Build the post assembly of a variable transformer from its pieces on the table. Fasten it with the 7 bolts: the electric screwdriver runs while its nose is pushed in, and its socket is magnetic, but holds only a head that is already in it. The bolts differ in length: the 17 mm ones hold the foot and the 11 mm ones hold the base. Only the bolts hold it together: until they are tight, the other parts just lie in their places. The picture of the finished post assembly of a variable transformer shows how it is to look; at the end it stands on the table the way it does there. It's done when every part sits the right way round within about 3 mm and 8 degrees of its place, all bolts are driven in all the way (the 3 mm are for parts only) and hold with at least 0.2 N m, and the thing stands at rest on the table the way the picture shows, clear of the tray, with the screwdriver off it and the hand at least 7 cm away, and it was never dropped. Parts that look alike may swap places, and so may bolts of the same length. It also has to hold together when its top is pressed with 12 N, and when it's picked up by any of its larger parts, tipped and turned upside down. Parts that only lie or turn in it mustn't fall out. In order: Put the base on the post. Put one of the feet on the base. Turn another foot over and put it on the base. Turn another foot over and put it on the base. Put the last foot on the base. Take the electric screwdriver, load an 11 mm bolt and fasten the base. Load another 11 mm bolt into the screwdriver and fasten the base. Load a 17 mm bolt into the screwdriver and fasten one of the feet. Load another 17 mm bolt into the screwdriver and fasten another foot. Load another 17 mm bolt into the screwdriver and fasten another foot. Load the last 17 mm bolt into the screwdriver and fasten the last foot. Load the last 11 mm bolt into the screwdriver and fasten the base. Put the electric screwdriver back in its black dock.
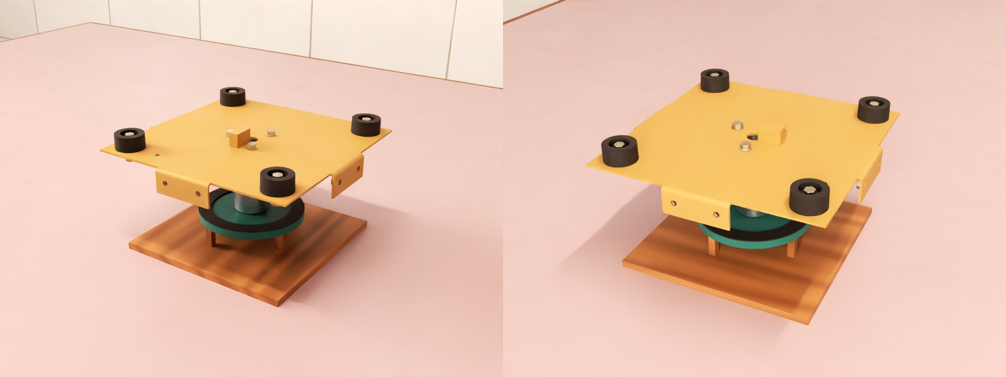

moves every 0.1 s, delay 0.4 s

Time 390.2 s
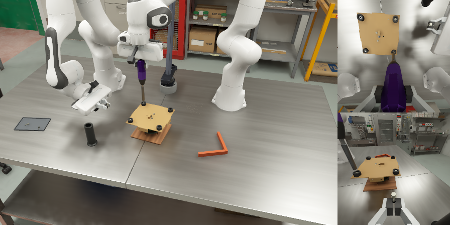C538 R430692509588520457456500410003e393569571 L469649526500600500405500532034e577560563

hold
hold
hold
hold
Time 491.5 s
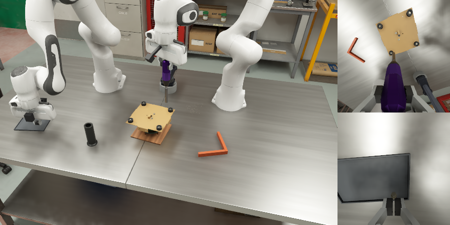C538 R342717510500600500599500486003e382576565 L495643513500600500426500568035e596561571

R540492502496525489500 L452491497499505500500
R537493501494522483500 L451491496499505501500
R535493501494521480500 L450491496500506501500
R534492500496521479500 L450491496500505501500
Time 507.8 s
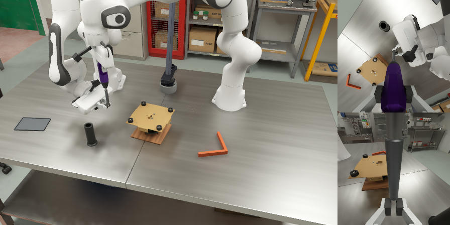C538 R430692510585526453452500412008e398567574 L430643509500600500446500584035e544572544

R462492506502498515500 L534497496
R456491498503496523500 L542502496
R452491492505494529500 L547506497
R450492490506493532500 L548506497
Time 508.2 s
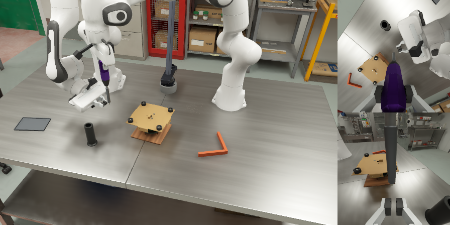C538 R424690512584528453451499413008e398566577 L433640509500600500446500584035e545571545

R450491489506492532500 L548505496
R451491488507491531500 L547505495
R451491488508490531500 L541508496
R451490489509490531500 L533513497
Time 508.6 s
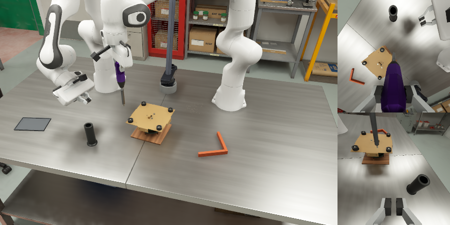C538 R405687512572558461460489409008e403561590 L451642508500600500446500584035e558564550

R450489489510489531500 L521514499
R450489488510488530500 L510511499
R450489488510488526500 L503506500
R449489489508488521500
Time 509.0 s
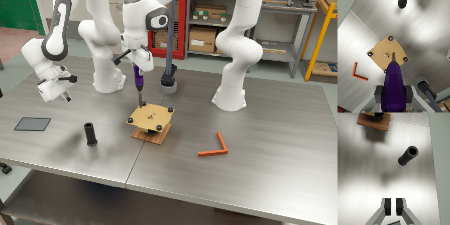C538 R384683507543587478480485403008e407560595 L470645506500600500446500584035e572561558

R449488488505487513500 L499499500
R449488487502487506500
R451489487500487502500
R455490489500489500500
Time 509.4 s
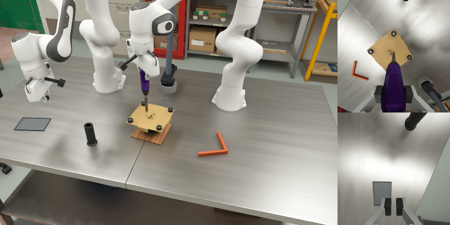C538 R362678503508600497501496400008e404561592 L474650506500600500446500584035e575560559

R467493492500492500500
R478496495499495501500
R490498497
R496499499
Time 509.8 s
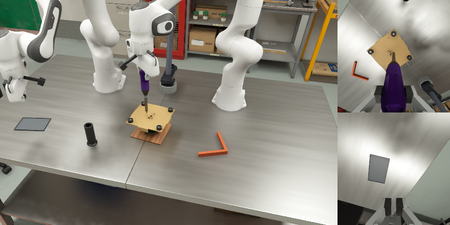C538 R341673497501600500521500402008e396563586 L474650506500600500446500584035e574560559

R499499499500500500500
R500500500
hold
hold
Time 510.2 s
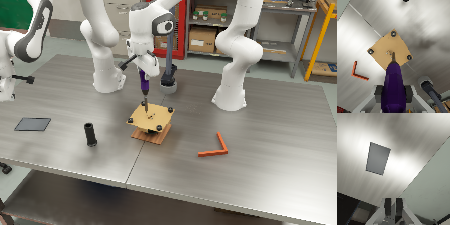C538 R333671496500600500528500404008e392565583 L474650506500600500446500584035e574560559

hold
hold
hold
hold
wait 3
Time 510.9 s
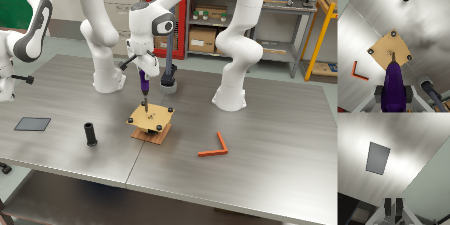C538 R333671496500600500528500404008e392565583 L474650506500600500446500584035e574560559

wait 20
L501500500
L501501499
L501501499
L500501499
L500502500
L500502500
L500502500
hold
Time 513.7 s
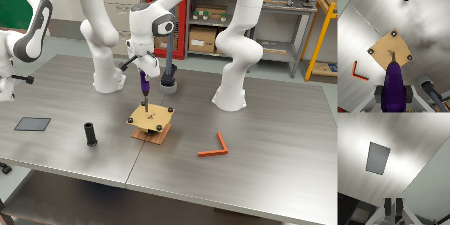C538 R333671496500600500528500404008e392565583 L474651505500600500446500584035e574560559

L500500500
L500500500
hold
L500501500
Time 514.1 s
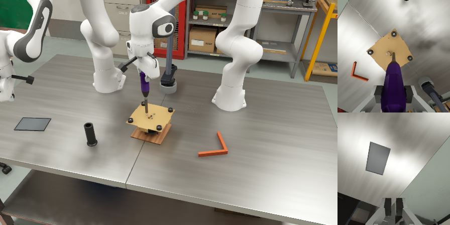C538 R333671496500600500528500404008e392565583 L474652505500600500446500584035e574560558

hold
L500501500
hold
L500500500
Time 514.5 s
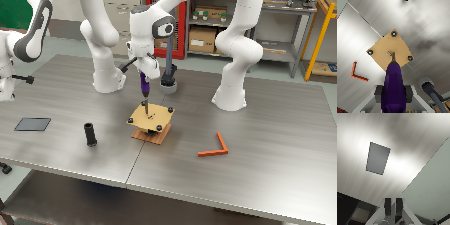C538 R333671496500600500528500404008e392565583 L474652505500600500446500584035e574560558

L500500500
L500501500
L500501500
hold
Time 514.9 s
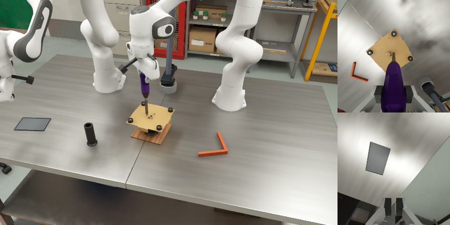C538 R333671496500600500528500404008e392565583 L474653505500600500446500584035e573560558

hold
hold
hold
hold
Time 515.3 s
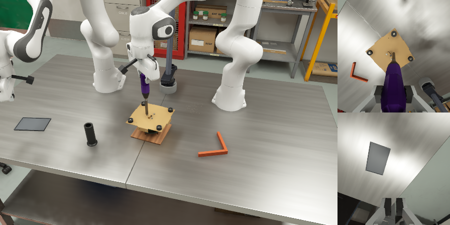C538 R333671496500600500528500404008e392565583 L474654505500600500446500584035e573560558

hold
L500499500
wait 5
L500501500
L500503500
L500504500
L500503500
L500504500
L500504500
L500504500
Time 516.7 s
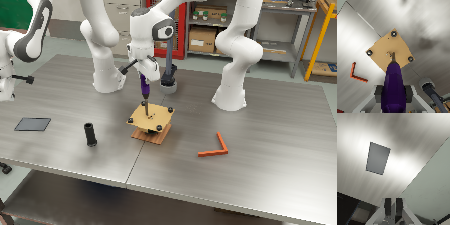C538 R333671496500600500528500404008e392565583 L474655505500600500446500584035e573560558

hold
L501504500
hold
L501504500
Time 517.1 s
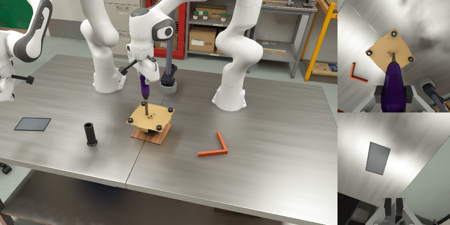C538 R333671496500600500528500404008e392565583 L474655505501600500446500584035e573561557

hold
L500504500
L500504501
L501505501
